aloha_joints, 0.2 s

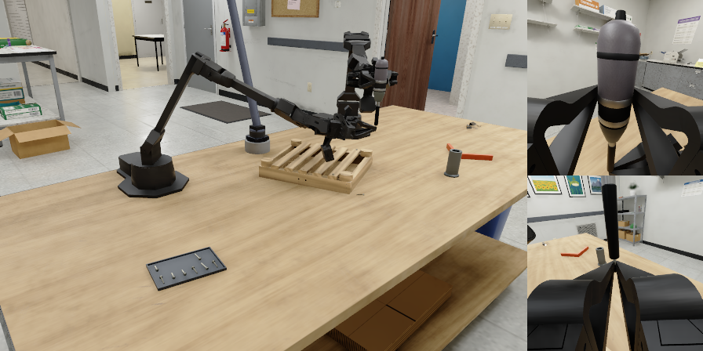R joints 46 31 87 156 21 22, 501 36 188, 57 81 -14, 82 -58 -1, 2. L joints 46 14 92 23 -18 -23, 509 41 326, 78 -63 2, -63 -78 -1, 35. Camera 1199 -961 512, -71 59 -37, 64 77 0
[0.804, 0.242, 1.607, 0.408, -0.322, -0.406, 0.53, 0.810, 0.540, 1.510, 2.725, 0.365, 0.381, 0.03]

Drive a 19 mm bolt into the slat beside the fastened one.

[0.804, 0.243, 1.606, 0.408, -0.324, -0.406, 0.38, 0.809, 0.539, 1.510, 2.724, 0.364, 0.381, 0.00]
